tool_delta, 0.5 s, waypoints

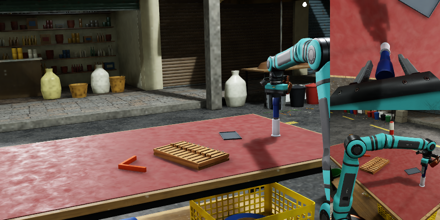R 565 375 1924, -1 100 -1, -62 0 78, 72. Base. Camera 532, -1 19 98, 100 5 0

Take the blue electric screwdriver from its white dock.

R500501504500500500460 B500500500
